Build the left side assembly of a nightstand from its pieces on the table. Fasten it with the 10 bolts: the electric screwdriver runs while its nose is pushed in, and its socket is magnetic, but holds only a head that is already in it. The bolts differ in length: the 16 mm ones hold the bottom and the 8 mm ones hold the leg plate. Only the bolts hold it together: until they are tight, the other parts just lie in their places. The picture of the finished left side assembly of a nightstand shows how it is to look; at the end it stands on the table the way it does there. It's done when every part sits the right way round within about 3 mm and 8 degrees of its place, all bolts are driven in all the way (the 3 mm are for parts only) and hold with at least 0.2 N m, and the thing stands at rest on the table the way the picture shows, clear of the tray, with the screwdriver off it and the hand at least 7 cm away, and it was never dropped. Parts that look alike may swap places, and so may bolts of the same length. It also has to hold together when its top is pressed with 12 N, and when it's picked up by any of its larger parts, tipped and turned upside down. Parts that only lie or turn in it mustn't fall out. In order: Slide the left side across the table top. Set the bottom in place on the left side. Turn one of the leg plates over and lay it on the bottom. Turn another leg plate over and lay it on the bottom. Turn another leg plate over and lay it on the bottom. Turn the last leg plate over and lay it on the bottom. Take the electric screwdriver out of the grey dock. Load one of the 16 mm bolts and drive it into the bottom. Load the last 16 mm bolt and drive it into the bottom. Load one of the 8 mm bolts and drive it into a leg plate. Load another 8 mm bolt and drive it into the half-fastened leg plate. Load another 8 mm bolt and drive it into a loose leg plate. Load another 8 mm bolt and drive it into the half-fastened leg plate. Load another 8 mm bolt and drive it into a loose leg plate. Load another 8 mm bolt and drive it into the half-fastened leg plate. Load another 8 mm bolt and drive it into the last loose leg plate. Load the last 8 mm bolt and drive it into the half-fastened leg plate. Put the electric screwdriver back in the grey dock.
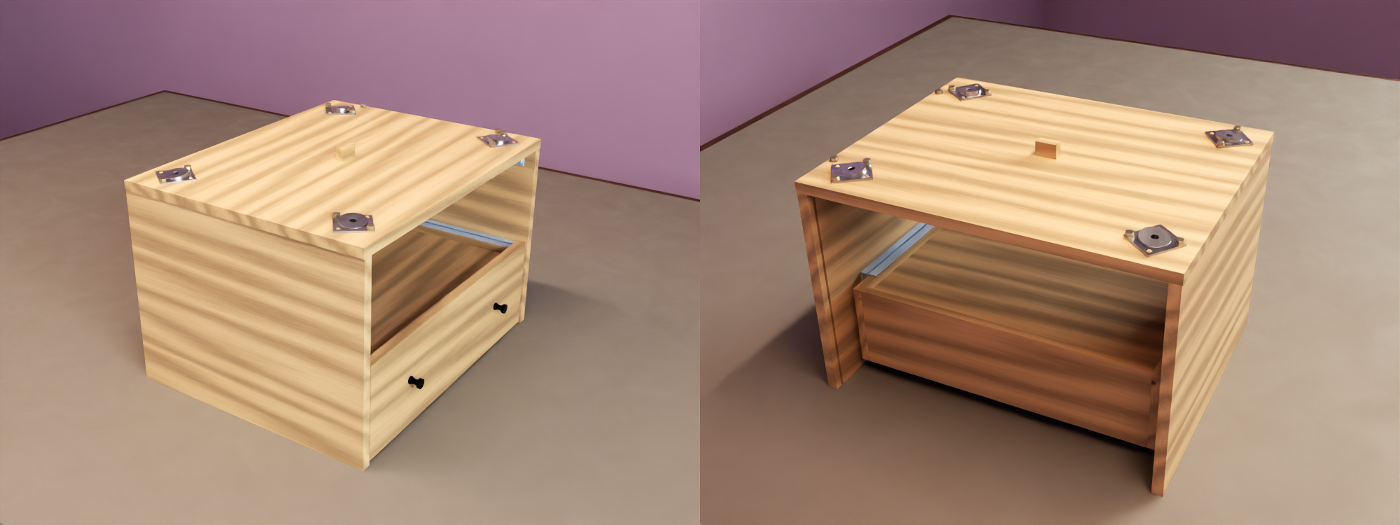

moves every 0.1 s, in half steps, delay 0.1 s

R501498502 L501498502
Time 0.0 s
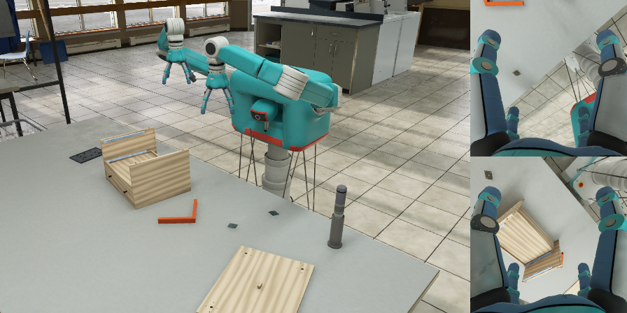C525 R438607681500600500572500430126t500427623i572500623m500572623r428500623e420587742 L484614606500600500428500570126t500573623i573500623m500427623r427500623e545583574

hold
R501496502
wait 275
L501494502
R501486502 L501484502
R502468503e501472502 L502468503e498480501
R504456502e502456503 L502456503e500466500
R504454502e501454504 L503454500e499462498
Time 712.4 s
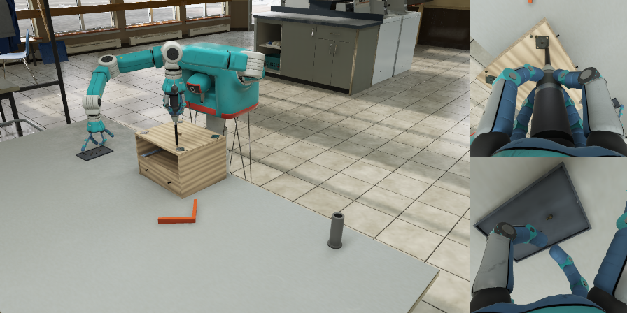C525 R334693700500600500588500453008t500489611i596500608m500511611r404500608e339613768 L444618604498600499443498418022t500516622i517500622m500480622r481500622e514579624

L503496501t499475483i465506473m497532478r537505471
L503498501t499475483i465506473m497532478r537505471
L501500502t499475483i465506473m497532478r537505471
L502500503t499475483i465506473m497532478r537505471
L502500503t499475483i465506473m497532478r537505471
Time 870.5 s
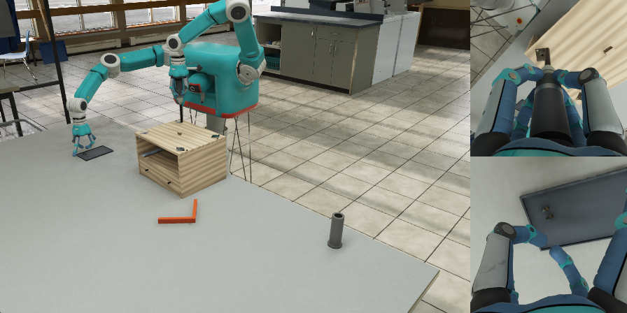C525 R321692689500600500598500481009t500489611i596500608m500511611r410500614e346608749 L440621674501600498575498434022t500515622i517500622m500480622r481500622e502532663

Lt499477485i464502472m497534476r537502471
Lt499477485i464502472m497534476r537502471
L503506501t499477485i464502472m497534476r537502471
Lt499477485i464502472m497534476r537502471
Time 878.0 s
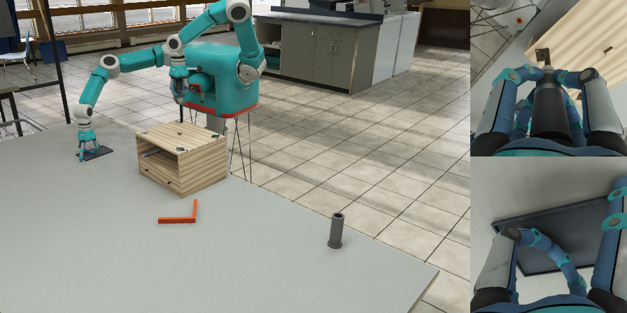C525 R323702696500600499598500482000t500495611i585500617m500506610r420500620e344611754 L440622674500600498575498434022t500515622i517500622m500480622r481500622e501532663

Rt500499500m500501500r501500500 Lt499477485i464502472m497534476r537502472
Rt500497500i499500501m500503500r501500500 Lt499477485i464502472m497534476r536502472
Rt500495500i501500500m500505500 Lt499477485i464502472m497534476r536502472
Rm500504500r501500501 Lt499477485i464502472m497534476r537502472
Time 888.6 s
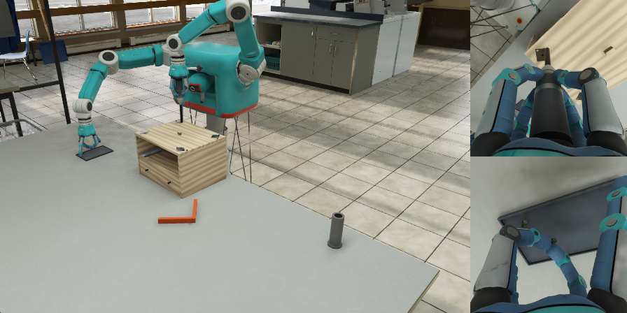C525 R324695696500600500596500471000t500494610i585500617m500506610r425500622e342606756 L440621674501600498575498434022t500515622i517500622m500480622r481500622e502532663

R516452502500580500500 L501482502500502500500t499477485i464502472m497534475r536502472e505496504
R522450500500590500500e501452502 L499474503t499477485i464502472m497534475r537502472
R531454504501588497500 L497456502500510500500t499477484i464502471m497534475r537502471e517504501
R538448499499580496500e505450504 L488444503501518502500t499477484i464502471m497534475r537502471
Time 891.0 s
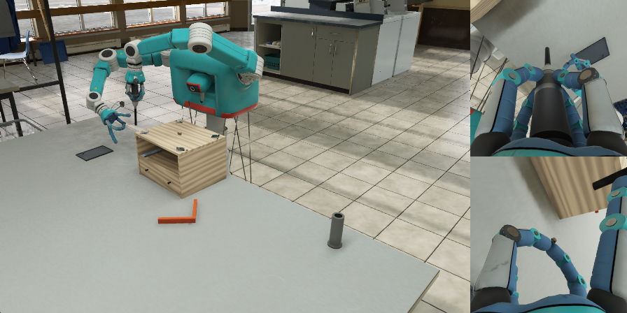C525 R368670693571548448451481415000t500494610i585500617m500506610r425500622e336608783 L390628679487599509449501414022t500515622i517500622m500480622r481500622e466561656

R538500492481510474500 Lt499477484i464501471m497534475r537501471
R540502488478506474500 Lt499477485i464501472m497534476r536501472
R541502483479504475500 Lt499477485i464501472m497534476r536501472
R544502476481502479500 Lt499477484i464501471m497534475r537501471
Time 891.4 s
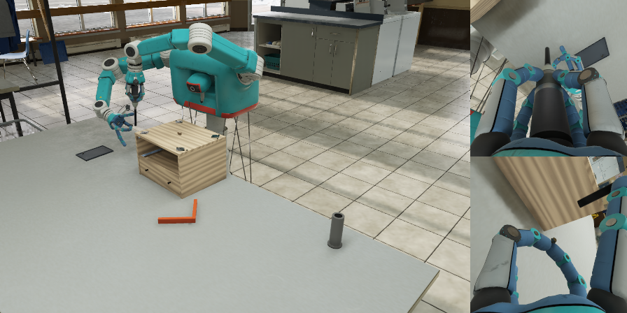C525 R375671691573528438442479422000t500494610i585500617m500505610r425500622e337621788 L390628679487599509449501414022t500515622i517500622m500480622r481500622e466561656

R545500473486500485500 L503494501t499477484i464501472m497534475r537501471
R543502474492500491500 Lt499477484i464501471m497534475r537501471
R530502480 Lt499477484i464501471m497534475r537501471
R518500488 Lt499477485i464501472m497534476r536501472
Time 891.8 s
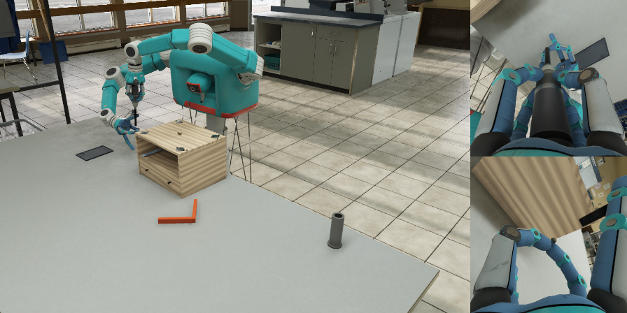C525 R385672684575512435438479424000t500494610i585500617m500505610r425500622e340632784 L390628679487599509449501414022t500515622i517500622m500480622r481500622e466561656

R510498493 Lt499477485i464501472m497534476r536501472
Lt499477484i464501471m497534475r537501471
R501496502 Lt499477484i464501472m497534475r537501471
Lt499477484i464501472m497534475r537501471
Lt499477484i464501471m497534475r537501471
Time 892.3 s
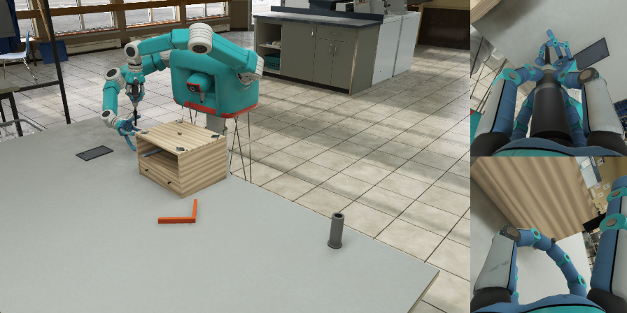C525 R386672683575512435438478424000t500494610i585500617m500505610r425500622e341633782 L390628679487599509449501414022t500515622i517500622m500480622r481500622e466561656

Lt499477484i464501471m497534475r537501471
Lt499477485i464501472m497534476r536501472
Lt499477485i464501472m497534475r536501472
Lt499477484i464501472m497534475r537501471
Lt499477484i464501472m497534475r537501471
Lt499477484i464501471m497534475r537501471
Lt499477484i464501471m497534475r537501471
Lt499477485i464501472m497534475r537501472
Lt499477485i464501472m497534475r536501472
Lt499477484i464501472m497534475r537501471
Lt499477484i464501472m497534475r537501471
Lt499477484i464501472m497534475r537501471
Lt499477484i464501471m497534475r537501471
Lt499477484i464501471m497534475r537501471
Lt499477485i464501472m497534475r537501472
Lt499477485i464501472m497534475r536501472
Lt499477484i464501472m497534475r537501471
Lt499477484i464501472m497534475r537501471
Lt499477484i464501472m497534475r537501471
Lt499477484i464501471m497534475r537501471
Lt499477484i464501471m497534475r537501471
Lt499477485i464501472m497534475r537501472
Lt499477485i464501472m497534475r536501472
Lt499477484i464501472m497534475r537501471
Lt499477484i464501472m497534475r537501471
Lt499477484i464501472m497534475r537501471
Lt499477484i464501471m497534475r537501471
Lt499477484i464501471m497534475r537501471
Lt499477485i464501472m497534475r537501472
Lt499477485i464501472m497534475r536501472
Lt499477484i464501472m497534475r537501471
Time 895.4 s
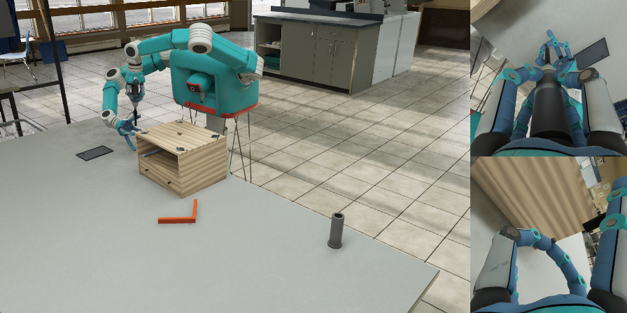C525 R386672683575512435438478424000t500494610i585500617m500505610r425500622e341633782 L390628679487599509449501414022t500515622i517500622m500480622r481500622e466561656

Lt499477484i464501472m497534475r537501471
Lt499477484i464501472m497534475r537501471
Lt499477484i464501471m497534475r537501471
Lt499477485i464501472m497534475r537501472
Lt499477485i464501472m497534475r537501472
R501492502 Lt499477484i464501472m497534475r537501471
R502484499 Lt499477484i464501472m497534475r537501471
R501474497 Lt499477484i464501472m497534475r537501471
R502466496 Lt499477484i464501472m497534475r537501471
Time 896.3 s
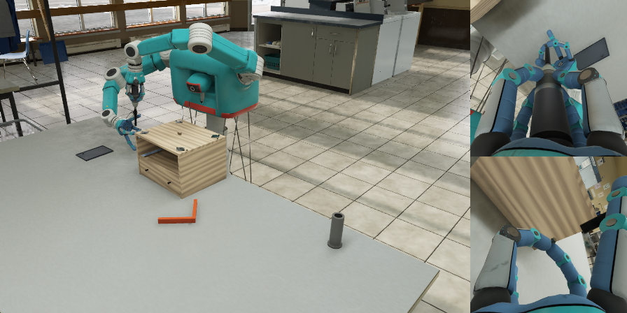C525 R386671683575512435438478424000t500494610i585500617m500505610r425500622e341632782 L390628679487599509449501414022t500515622i517500622m500480622r481500622e466561656

R503466498 Lt499477484i464501472m497534475r537501471
R502476499 Lt499477484i464501472m497534475r537501471
R501486502 Lt499477484i464501472m497534475r537501471
R501490502 Lt499477484i464501472m497534475r537501471
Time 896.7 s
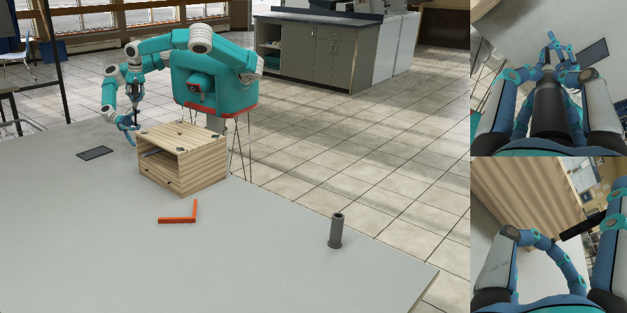C525 R386665682575512435438478424000t500494610i585500617m500505610r425500622e340629782 L390628679487599509449501414022t500515622i517500622m500480622r481500622e466561656

Lt499477484i464501472m497534475r537501471
Lt499477484i464501472m497534475r537501471
Lt499477484i464501472m497534475r537501471
Lt499477484i464501472m497534475r537501471
Lt499477484i464501472m497534475r537501471
Lt499477484i464501472m497534475r537501471
Lt499477484i464501472m497534475r537501471
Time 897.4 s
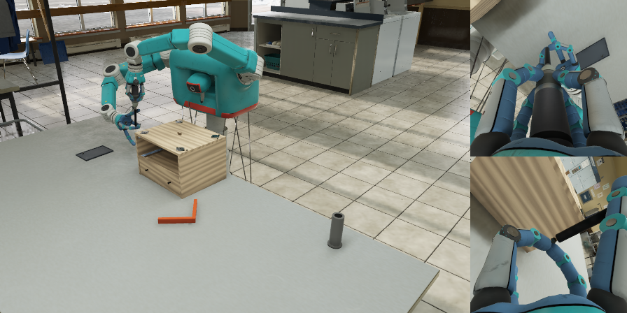C525 R386665682575512435438478424000t500494610i585500617m500505610r425500622e339628783 L390628679487599509449501414022t500515622i517500622m500480622r481500622e466561656

Lt499477484i464501472m497534475r537501471
Lt499477484i464501472m497534475r537501471
R503494501 Lt499477484i464501472m497534475r537501471
R503492501 Lt499477484i464501472m497534475r537501471
R503490501 Lt499477484i464501472m497534475r537501471
Lt499477484i464501472m497534475r537501471
R502492499 Lt499477484i464501472m497534475r537501471
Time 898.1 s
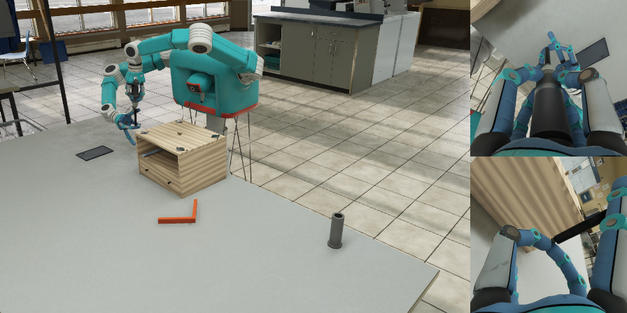C525 R387664682575512435438478424000t500494610i585500617m500505610r425500622e339628782 L390628679487599509449501414022t500515622i517500622m500480622r481500622e466561656

R502492499 Lt499477484i464501472m497534475r537501471
R502492499 Lt499477484i464501472m497534475r537501471
Lt499477484i464501472m497534475r537501471
R500494500 L501496502502486499500t499477484i464501472m497534475r537501471
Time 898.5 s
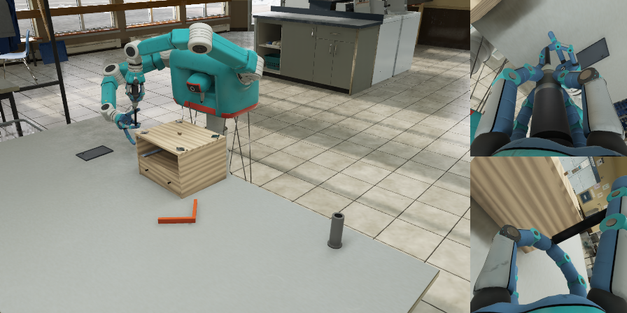C525 R387663681575512435438478424000t500494610i585500617m500505610r425500622e339628782 L390628679487599509449501414022t500515622i517500622m500480622r481500622e466561656

L501496502503466498500t499477484i464501472m497534475r537501471
R501494502 L502496503507446496500t499477484i464501472m497534475r537501471
L504496502507430493500t499477484i464501472m497534475r537501471e500480522
Rt500504497 L504496502507424493500t499477484i464501472m497534475r537501471
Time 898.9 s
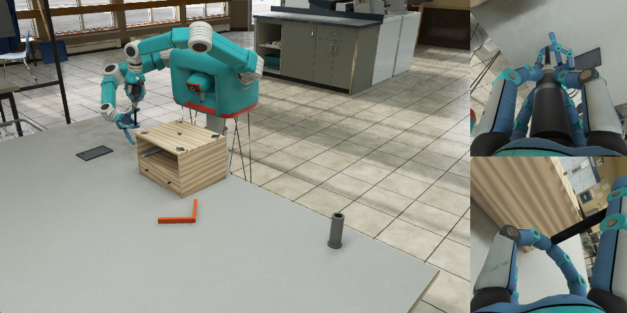C525 R386663681575512435438478424000t500494610i585500617m500505610r425500622e339627782 L390628679487599508465503406022t500515622i517500622m500480622r481500622e466559658

Rm500495497 L502496503508422495500t499477484i464501472m497534475r537501471
L502496503508422495500t499477484i464501472m497534475r537501471
R503496501 L502496503508422495500t499477484i464501472m497534475r537501471
Rm500494496 L501494504508426495500t499477484i464501472m497534475r537501471
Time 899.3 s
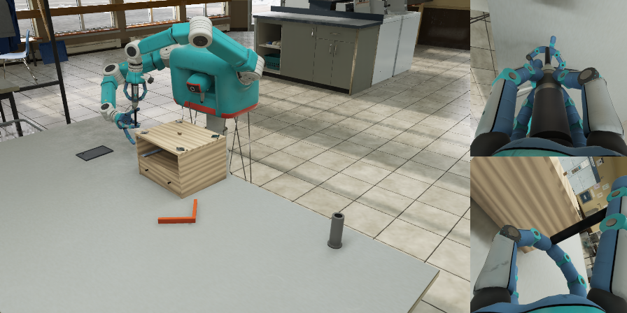C525 R386663681575512435438478424000t500495610i585500617m500506610r425500622e339627782 L390628679488599507529510405022t500515622i517500622m500480622r481500622e466555663

L502494503508434495500t499477484i464501472m497534475r537501471
Rt500503498 L502496503507450496500t499477484i464501472m497534475r537501471
R503494501t500503499 L501494502503468498500t499477484i464501472m497534475r537501471
L501494502502484499500t499477484i464501472m497534475r537501471
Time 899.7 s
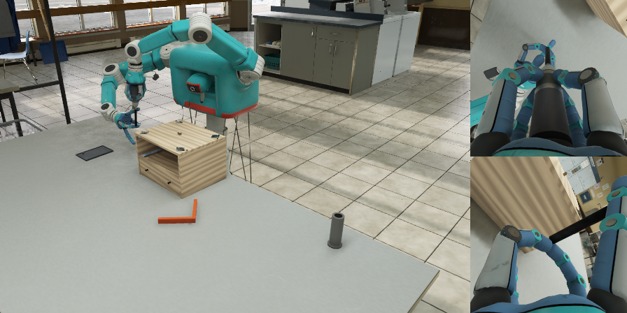C525 R387663681575512435438478424000t500496609i585500617m500504610r425500622e339627782 L391628679489599507570513430022t500516622i517500622m500480622r481500622e465552667

Lt499477484i464501472m497534475r537501471
R501496502 L501496502t499477484i464501472m497534475r537501471
Rm500494496 L501496502501500502500t499477484i464501472m497534475r537501471
Lt499477484i464501472m497534475r537501471
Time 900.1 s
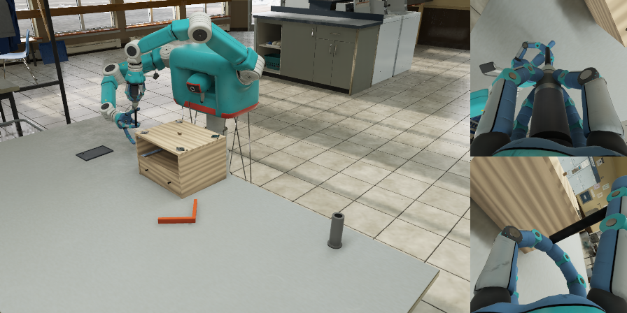C525 R387663681575512435438478424000t500496609i585500617m500504610r425500622e339627782 L390628679489599506575512435022t500516622i517500622m500480622r481500622e465552668

Lt499477484i464501472m497534475r537501471
Lt499477484i464501472m497534475r537501471
Rm500495497 Lt499477484i464501472m497534475r537501471
Rt500502499m500496497r498500499 Lt499477484i464501472m497534475r537501471
Rt500501500i501500499m500497498r496500498 Lt499477484i464501472m497534475r537501471
R503496501i503500498m500498499r494500497 Lt499477484i464501472m497534475r537501471
R503498501r493500496 Lt499477484i464501472m497534475r537501471
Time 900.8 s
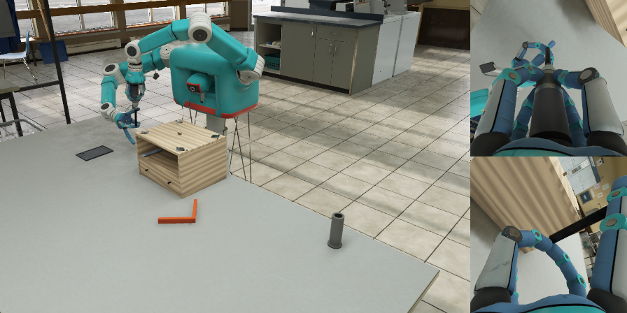C525 R386663681575512435438478424000t500496610i585500617m500504610r424500621e339627782 L391628679489599507575513435022t500516622i517500622m500480622r481500622e465552668

R503502501i503500498r493500496 Lt499477484i464501472m497534475r537501471
R501508502i503500497m500498499r493500496 Lt499477484i464501472m497534475r537501471
R498522504i503500497m500499499r494500497 Lt499477484i464501472m497534475r537501471
R498530504i503500497 Lt499477484i464501472m497534475r537501471
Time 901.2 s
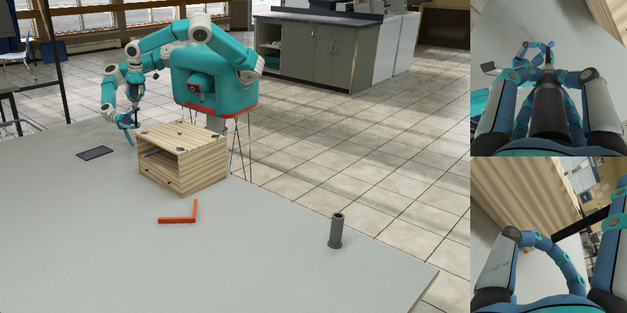C525 R386664681575512435438478424000t500496610i589500615m500505611r415500617e339628782 L391628679489599507575513435022t500516622i517500622m500480622r481500622e465552668

R498528504t500501500i504500497r497500498 L501494502t499477485i464501472m497534475r537501471
R501496502i505500496 L501496502t499477485i464501472m497534475r537501471
Lt499477485i464501472m497534475r537501471
Rr499500499 Lt499477484i464501472m497534475r537501471
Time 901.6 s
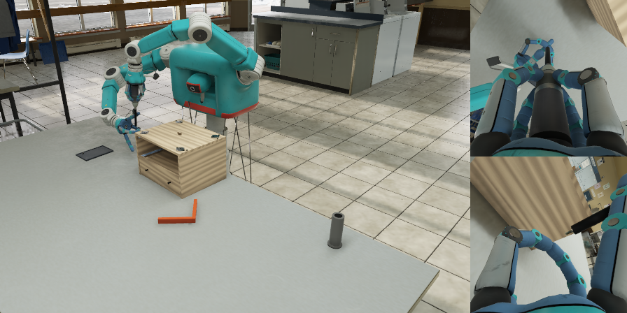C525 R386669682575512435438479424000t500496611i590500614m500505611r411500614e340631782 L390628679489599507575513435022t500515622i517500622m500480622r481500622e465552667

Rr499500499 Lt499477485i464501472m497534475r537501471
Rm500498499 Lt499477485i464501472m497534475r537501471
Lt499477485i464501472m497534475r537501471
Lt499477485i464501472m497534475r537501471
Lt499477485i464501472m497534475r537501471
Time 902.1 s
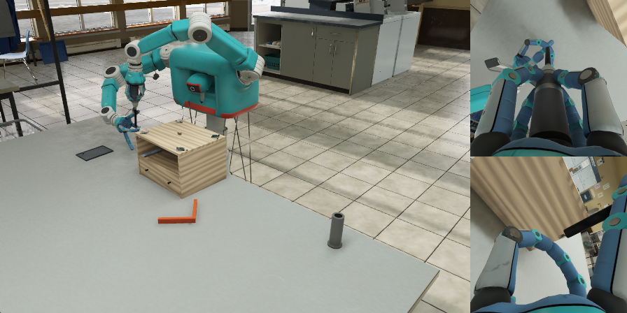C525 R386668682575512435438478424000t500496611i591500613m500505611r410500613e340630782 L390628679489599507575513435022t500515622i517500622m500480622r481500622e465552667

R501502502 Lt499477485i464501472m497534475r537501471
R501510502r499500500 Lt499477485i464501472m497534475r537501471
R501514502 Lt499477485i464501472m497534475r537501471
R499512503 Lt499477485i464501472m497534475r537501471
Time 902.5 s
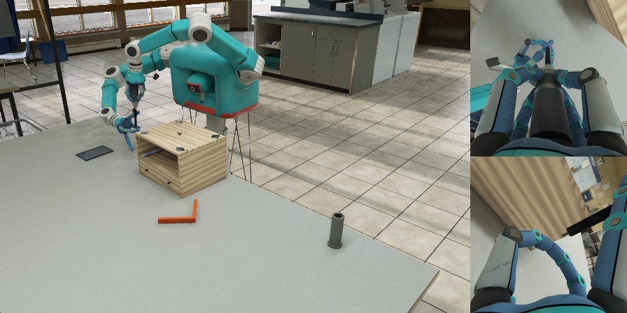C525 R386669682575512435438478424000t500496611i591500613m500505611r409500613e340631782 L390628679489599507575513435022t500515622i517500622m500480622r481500622e465552667

R499506503r499500499 Lt499477485i464501472m497534475r537501471
Lt499477485i464501472m497534475r537501471
Lt499477485i464501472m497534475r537501471
Rr501500500 Lt499477485i464501472m497534475r537501471
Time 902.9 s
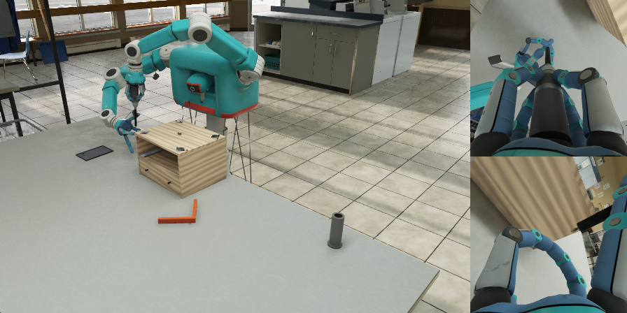C525 R386671682575512435438478424000t500496611i591500613m500505611r408500612e341632781 L390628679489599507575513435022t500515622i517500622m500480622r481500622e465552667

Lt499477485i464501472m497534475r537501471
Lt499477485i464501472m497534475r537501471
Lt499477485i464501472m497534475r537501471
Lt499477485i464501472m497534475r537501471
Lt499477485i464501472m497534475r537501471
Ri502500498 Lt499477485i464501472m497534475r537501471
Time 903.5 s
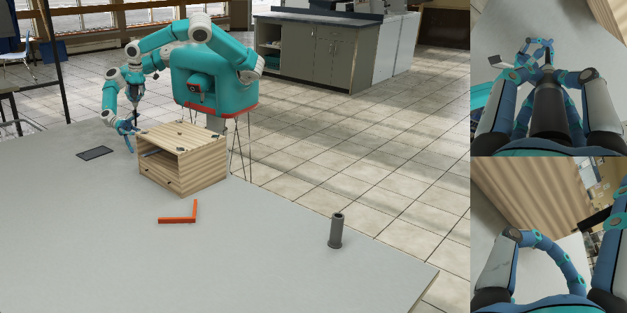C525 R386671682575512435438478424000t500496611i591500613m500505611r409500612e341632781 L390628679489599507575513435022t500515622i517500622m500480622r481500622e465552667

Lt499477485i464501472m497534475r537501471
Lt499477485i464501472m497534475r537501471
Lt499477485i464501472m497534475r537501471
Lt499477485i464501472m497534475r537501471
Lt499477485i464501472m497534475r537501471
Lt499477485i464501472m497534475r537501471
Lt499477485i464501472m497534475r537501471
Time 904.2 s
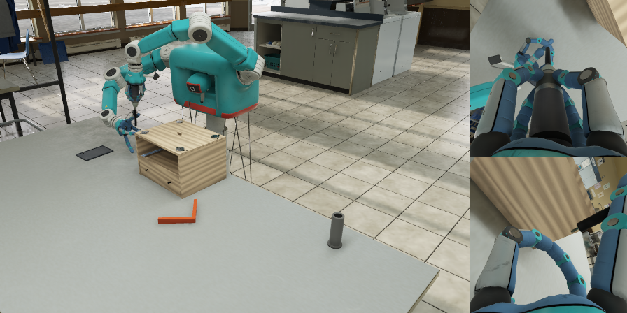C525 R386671682575512435438478424000t500496611i590500614m500505611r409500612e341632781 L390628679489599507575513435022t500515622i517500622m500480622r481500622e465552667

Lt499477485i464501472m497534475r537501471
Lt499477485i464501472m497534475r537501471
Lt499477485i464501472m497534475r537501471
Lt499477485i464501472m497534475r537501471
Lt499477485i464501472m497534475r537501471
Lt499477485i464501472m497534475r537501471
R499496503 Lt499477485i464501472m497534475r537501471
R494492509 Lt499477485i464501472m497534475r537501471
R484486515r499500500 Lt499477485i464501472m497534475r537501471
R471480526499500503500t500498500m500501499r498500499 L503492501t499477485i464501472m497534475r537501471
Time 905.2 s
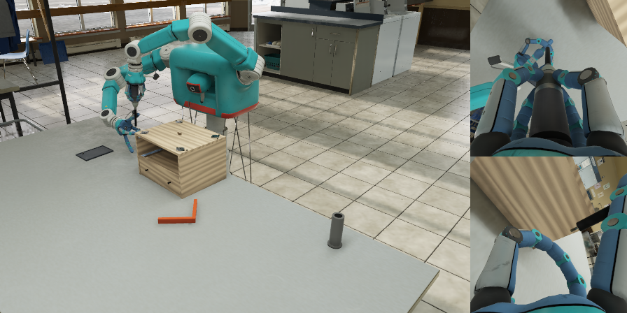C525 R385671683575512435438478424000t500496611i590500614m500505611r409500612e341632782 L390628679489599507575513435022t500515622i517500622m500480622r481500622e465552667

R455474534498498508500t500495501m500504500r496500497 L503490498t499477485i464501472m497534475r537501471
R441472538496496519500t500493500m500506500r496500497 L505484492499500498500t499477485i464501472m497534475r537501471
R433474539496494534500t500495500 L505476482t499477485i464501472m497534475r537501471
R431480533492488550500 L509468473498500497500t499477485i464501472m497534475r537501471
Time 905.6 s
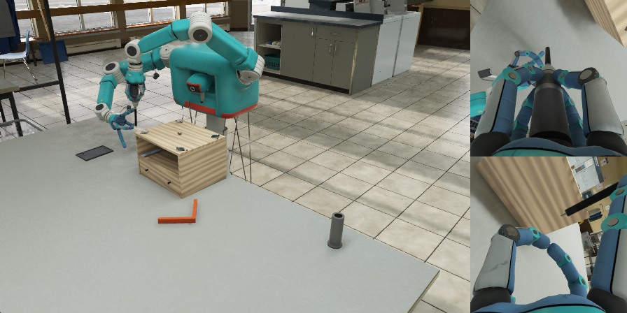C525 R376667689575517436441473424003t500491611i590500614m500508611r405500610e338625788 L391627678489599507575513435022t500515622i517500622m500480622r481500622e465552667

R430484524490484561500 L512464463496500498500t499477485i464501472m497534475r537501471
R432490516492478568500 L511460459496500498500t499477485i464501472m497534475r537501471
R432496509494474568500 L512458456497500495500t499477485i464501472m497534475r537501471
R431500504496470567500 L512460456497500495500t499477485i464501472m497534475r537501471
